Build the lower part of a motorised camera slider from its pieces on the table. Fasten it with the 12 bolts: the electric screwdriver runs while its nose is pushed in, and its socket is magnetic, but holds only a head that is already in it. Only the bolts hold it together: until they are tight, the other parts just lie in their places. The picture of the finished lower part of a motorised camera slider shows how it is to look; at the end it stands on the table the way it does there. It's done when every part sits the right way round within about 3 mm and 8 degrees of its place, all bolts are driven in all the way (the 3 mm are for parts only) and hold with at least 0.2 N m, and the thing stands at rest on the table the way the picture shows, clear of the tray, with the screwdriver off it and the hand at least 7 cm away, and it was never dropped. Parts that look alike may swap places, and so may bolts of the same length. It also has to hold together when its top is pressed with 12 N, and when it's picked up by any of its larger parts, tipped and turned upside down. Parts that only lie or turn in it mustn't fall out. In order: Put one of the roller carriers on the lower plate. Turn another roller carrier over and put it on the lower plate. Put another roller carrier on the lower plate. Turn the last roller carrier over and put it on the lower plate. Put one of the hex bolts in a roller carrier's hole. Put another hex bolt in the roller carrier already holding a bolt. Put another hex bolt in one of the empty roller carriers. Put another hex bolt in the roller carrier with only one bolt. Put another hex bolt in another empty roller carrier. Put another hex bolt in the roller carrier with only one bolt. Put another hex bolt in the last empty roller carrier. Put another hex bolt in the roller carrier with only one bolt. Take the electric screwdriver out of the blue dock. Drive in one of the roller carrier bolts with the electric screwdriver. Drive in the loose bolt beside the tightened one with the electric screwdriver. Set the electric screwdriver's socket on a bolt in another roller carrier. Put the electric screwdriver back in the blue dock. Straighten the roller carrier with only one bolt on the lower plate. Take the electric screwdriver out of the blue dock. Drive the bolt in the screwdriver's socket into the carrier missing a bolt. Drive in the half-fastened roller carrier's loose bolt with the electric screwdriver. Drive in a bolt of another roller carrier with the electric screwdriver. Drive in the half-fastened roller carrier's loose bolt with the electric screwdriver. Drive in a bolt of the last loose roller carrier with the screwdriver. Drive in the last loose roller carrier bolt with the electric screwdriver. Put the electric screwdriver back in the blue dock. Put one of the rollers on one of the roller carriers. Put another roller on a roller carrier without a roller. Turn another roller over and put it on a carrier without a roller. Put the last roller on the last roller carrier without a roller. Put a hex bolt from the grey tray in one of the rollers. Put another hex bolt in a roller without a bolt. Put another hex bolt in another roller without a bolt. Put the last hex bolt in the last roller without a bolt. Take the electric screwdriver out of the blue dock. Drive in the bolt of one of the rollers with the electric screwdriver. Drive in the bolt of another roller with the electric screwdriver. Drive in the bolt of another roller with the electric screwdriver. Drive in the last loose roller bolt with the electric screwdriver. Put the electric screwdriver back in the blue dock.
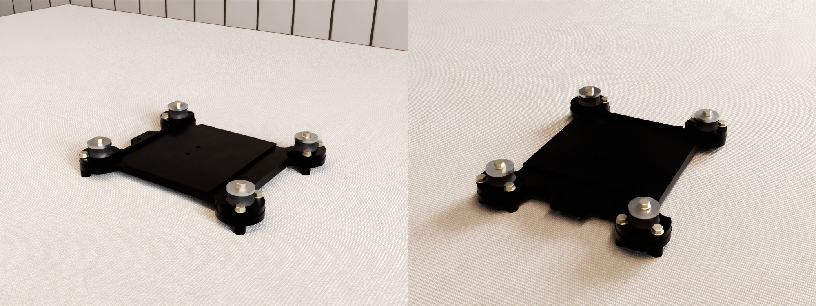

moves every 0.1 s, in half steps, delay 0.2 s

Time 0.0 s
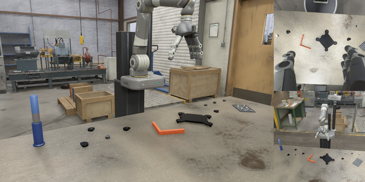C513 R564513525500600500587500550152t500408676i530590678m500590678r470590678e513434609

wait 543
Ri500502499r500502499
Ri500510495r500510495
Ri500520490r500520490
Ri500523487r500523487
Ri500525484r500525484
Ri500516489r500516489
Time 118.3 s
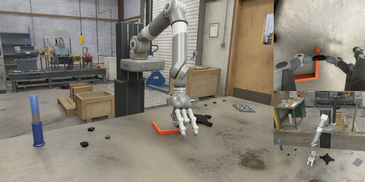C513 R553600483499599483520484403037t500469658i530610668m500529660r470611668e556452553

R502500499489500552500e612594583
R502502499488498554500
R502510499489498552500t500502499
R503514500491500542500
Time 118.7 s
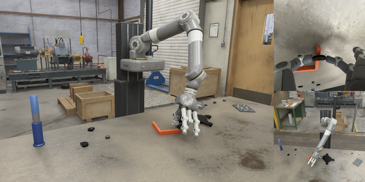C513 R552600483462589476526485404036t500469658i530610668m500529660r470611668e586473573

R500512500494500524500
R500508500496498511500
R498504501
R500502500
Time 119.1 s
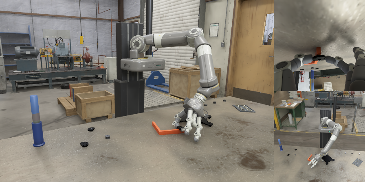C513 R552602483442576472529487405036t500469658i530610668m500529660r470611668e593489581

hold
hold
Rt500501500m500498500
Rt500501500m500499500
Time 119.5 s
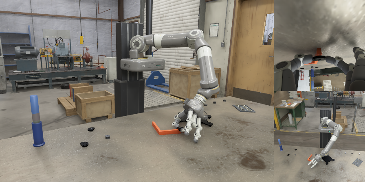C513 R552602483441575471530487405036t500469657i530610668m500529660r470611668e593490581

Rt500498500m500501500
Rt500497500m500503500
Rt500495501m500504500
Rt500494502i500503498m500506502r500503498
Ri500509494r500508494
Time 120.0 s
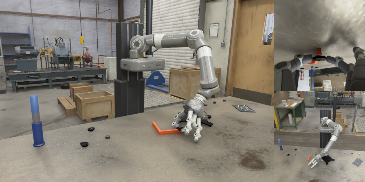C513 R552602483441575471530487405041t500467658i530610668m500531660r470611668e593490581

Rt500497502i500510493r500511492
Ri500509493r500510492
Ri500507495r500507495
Ri500505496r500504497
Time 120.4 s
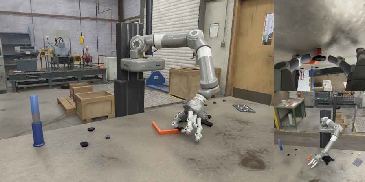C513 R552602483441575471530487405050t500462660i530618662m500535662r470619662e593490581

hold
hold
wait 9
R500496500502500493500
R500484500506500479500
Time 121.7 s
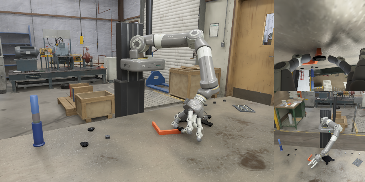C513 R552602483441575471530487405050t500462660i530624657m500536662r470624658e593490581

R500472500507500465500r500501499
R498466501509500455500e439378449
R498466501512490456500e424380447
R499476498511470470500
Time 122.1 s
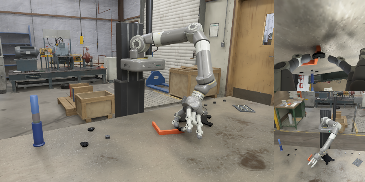C513 R553599483453584473528486405050t500462660i530624657m500536662r470624658e589477576

R499488498510454484500t500505497m500495498r500501499
R500494500511448488500
R499492498511446491500t500501499m500499499
R497490497511448491500t500505498i500496503m500492497r500499501
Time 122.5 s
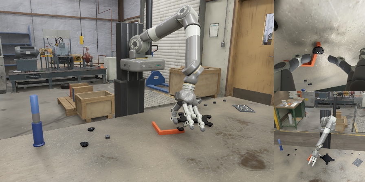C513 R553595483481595474549487414046t500464659i530624657m500534661r470623658e567452563

R502492499512448492500t500509496i500493506m500485493r500496503
R502492499513448494500t500511495i500493506m500482492r500492507
R500492497513448494500t500499501i500504497m500505502r500503497
R499492498515448496500
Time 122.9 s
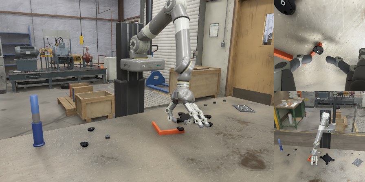C513 R554593483496597478579490440029t500470656i530620661m500523656r470620661e548444553

R500494497514448498500
R502494496514448498500m500505502
R500496497516448500500
R499494496514448501500e470516480
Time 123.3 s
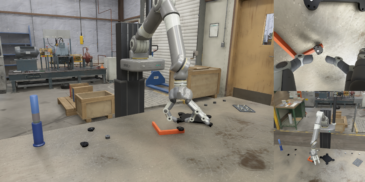C513 R554591482504599486595492471037t500469657i530624658m500529659r470623658e536443548

R502494496511454504500
R504496499508466504500
R500498500507480502500
R499500498503492500500
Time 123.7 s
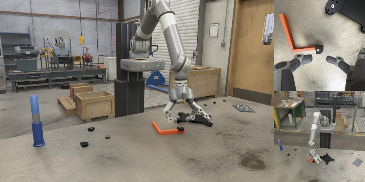C513 R555590482505600499599495513040t500468658i530624658m500530660r470624657e529446543

R500500500
hold
hold
hold
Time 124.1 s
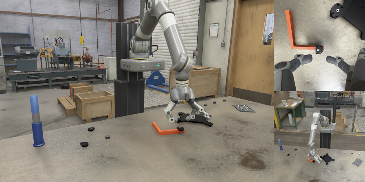C513 R555590482505600501598495519040t500468658i530624658m500530660r470624657e528447543

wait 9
R501506502
R501516504500498500500
R501526507
R499532508
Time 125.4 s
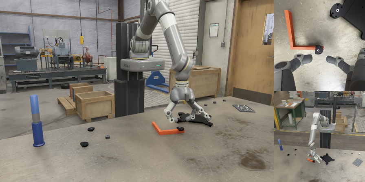C513 R555591482505600501598495519040t500468658i530624658m500530660r470624657e529447543

R501530507
R501524504
R500518503
R498516501
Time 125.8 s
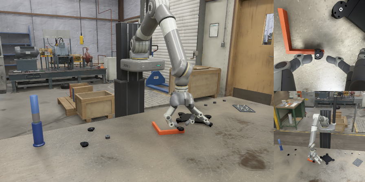C513 R555598484505600501598495519040t500468658i530624658m500530660r470624657e529451540

R500510500
hold
hold
R500500500t500507500m500493500
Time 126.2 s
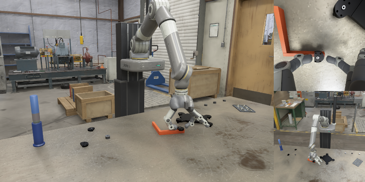C513 R555600484505600501598495519040t500468658i530624658m500530660r470624657e530453539

Rm500489500
hold
Rm500495500
Rt500502500m500497500
Rt500497500m500499500
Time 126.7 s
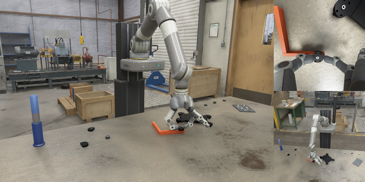C513 R555600484505600501598495519024t500474658i530624658m500521660r470624657e530453539

Rt500499499i500498502m500496498r500496504
Ri500495505r500493506
Rt500502499i500493506m500495498r500493506
Ri500493506r500493505
